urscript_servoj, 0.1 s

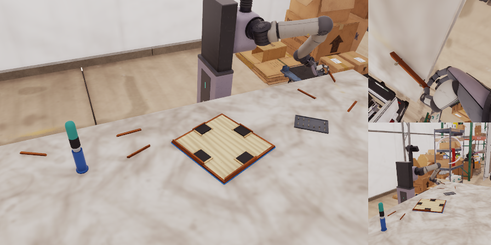R joints 112 35 24 122 -159 -75 -32, 505 -245 13, 87 -49 8, 9 0 -100, 0, tips 16 31 90, 17 48 91, 6 38 53, -8 36 47. Torso joints 658. Base. Camera -863 -1484 914, 28 74 -61, 93 -36 0
servoj([1.9562, 0.6140, 0.4232, 2.1224, -2.7749, -1.3061, -0.5630])
rq_move(255)
set_thumb([0.016, 0.031, 0.090])
set_index([0.017, 0.048, 0.091])
set_middle([0.006, 0.038, 0.053])
set_ring([-0.008, 0.036, 0.047])
set_torso([0.658])
set_base([0.000, 0.000, 0.0000])

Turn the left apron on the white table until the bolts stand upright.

servoj([1.8931, 0.6031, 0.4481, 2.0994, -2.8333, -1.3948, -0.4969])
set_thumb([0.018, 0.041, 0.084])
set_index([0.017, 0.041, 0.087])
